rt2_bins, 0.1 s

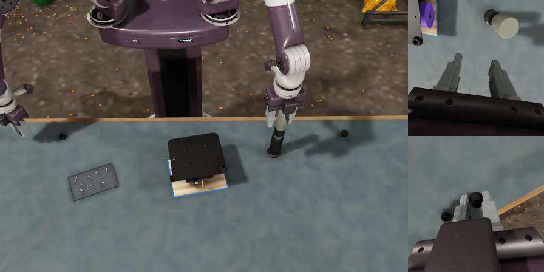R 346 -496 70, 1 0 -100, -47 -88 0, 23. L 474 335 262, 0 0 -100, -19 98 0, 46. Base. Camera 1145 117 1101, -59 1 -81, 2 100 -1

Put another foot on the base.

0 130 140 140 127 128 134 200 121 145 128 128 127 133 130 128 128 128
